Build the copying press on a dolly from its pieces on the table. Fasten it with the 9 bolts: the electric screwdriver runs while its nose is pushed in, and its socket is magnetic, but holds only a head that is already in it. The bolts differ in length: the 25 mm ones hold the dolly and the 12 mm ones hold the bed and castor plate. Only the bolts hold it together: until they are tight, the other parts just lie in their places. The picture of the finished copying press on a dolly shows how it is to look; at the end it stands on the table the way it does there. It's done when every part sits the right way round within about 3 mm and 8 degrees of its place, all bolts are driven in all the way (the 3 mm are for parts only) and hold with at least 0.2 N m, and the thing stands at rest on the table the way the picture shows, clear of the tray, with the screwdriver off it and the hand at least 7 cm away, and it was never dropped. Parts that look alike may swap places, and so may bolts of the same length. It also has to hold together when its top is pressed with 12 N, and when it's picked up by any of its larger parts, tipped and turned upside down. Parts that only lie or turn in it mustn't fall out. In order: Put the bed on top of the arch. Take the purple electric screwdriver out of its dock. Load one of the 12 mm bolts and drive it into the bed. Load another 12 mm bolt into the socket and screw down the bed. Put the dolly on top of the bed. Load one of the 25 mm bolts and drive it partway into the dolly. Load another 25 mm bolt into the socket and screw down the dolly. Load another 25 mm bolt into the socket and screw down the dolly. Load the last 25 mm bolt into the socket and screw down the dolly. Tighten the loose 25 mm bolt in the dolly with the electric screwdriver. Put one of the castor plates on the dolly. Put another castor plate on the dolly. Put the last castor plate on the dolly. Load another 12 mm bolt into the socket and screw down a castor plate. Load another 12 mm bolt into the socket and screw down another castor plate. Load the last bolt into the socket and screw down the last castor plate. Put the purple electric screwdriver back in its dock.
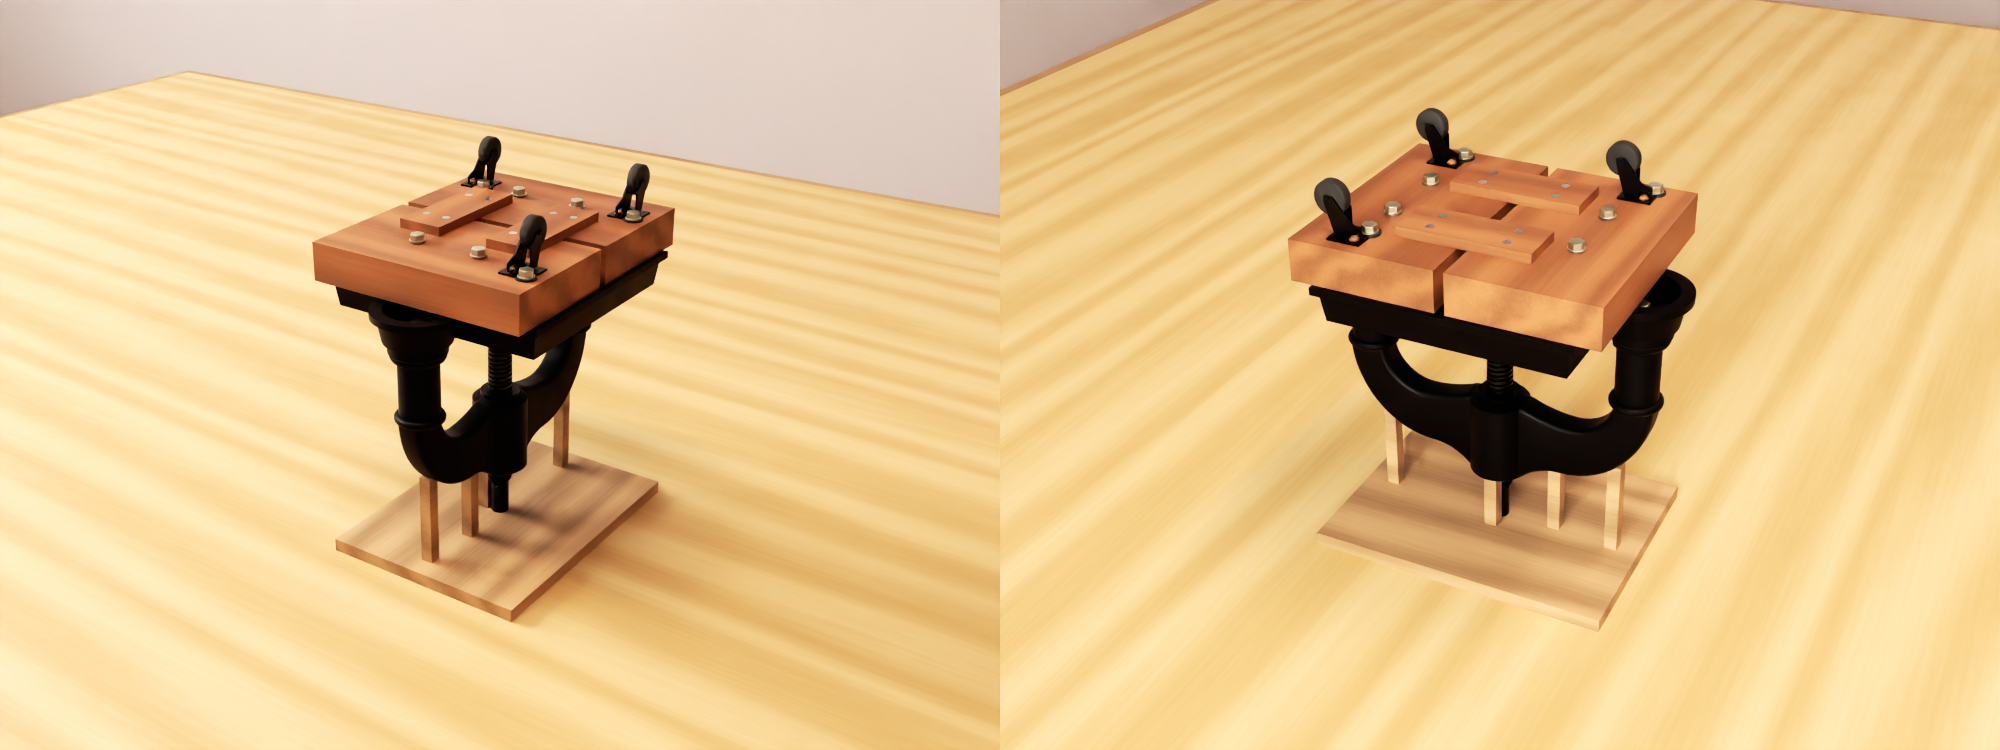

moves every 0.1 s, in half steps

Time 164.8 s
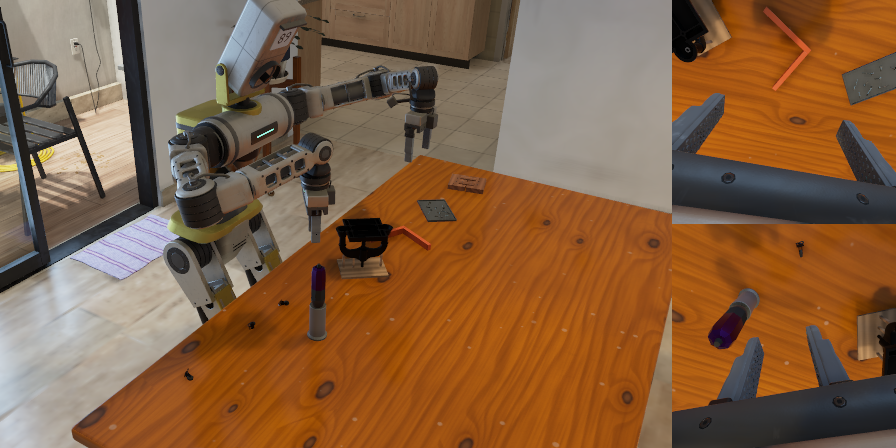C529 R499694587500600500486500599043e442653543 L569680682500600500551500586110e545648746

hold
R501500502 L498500501 B499500504
R507500505 L499500508500498500500 B497500511
R513500510500496500500 L498500520500496500500 B495500520
R517500514500494500500 L496500529500494500500 B493500528
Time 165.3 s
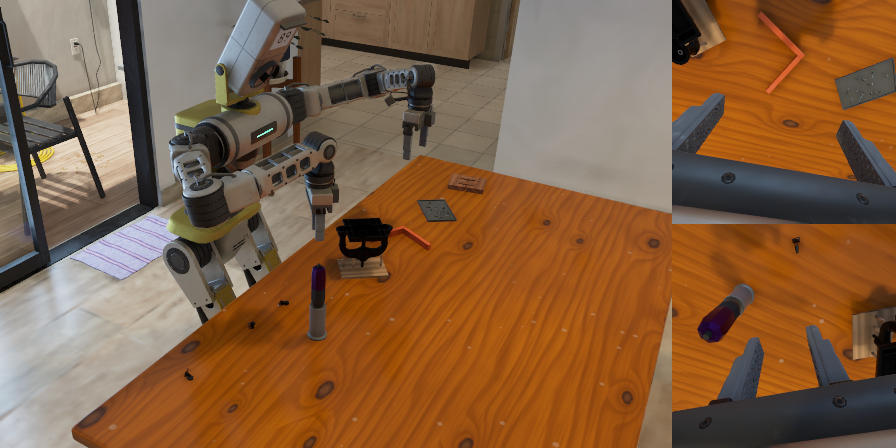C529 R502694590500600501482499598043e447653545 L568680689500600500547500588110e541649751

R518500516500492500500 L494500534500492500500 B491500536
R518500516500492500500 L494500534500492500500 B488499543
R517500517500494500500 L494500531500494500500 B487499549
R516500516500494500500 L492500528500494500500 B485499556
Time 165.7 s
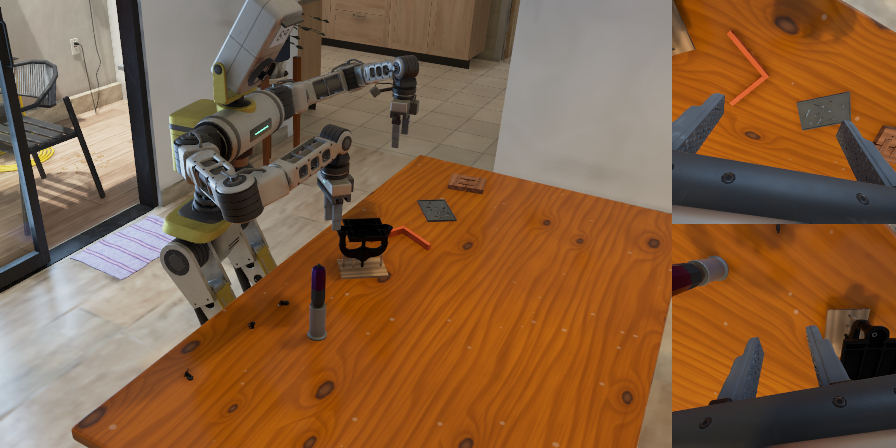C529 R511694604500600501465499594043e463652551 L558680713500600500530500595110e521650770

R515500519500494500500 L492500528500494500500 B484499562
R512500518500494500500e517492512 L489500527500494500500 B483499567
R510498515499494498500 L488498523500494500500 B482499572
R509498514500496497500 L490500519 B480499576
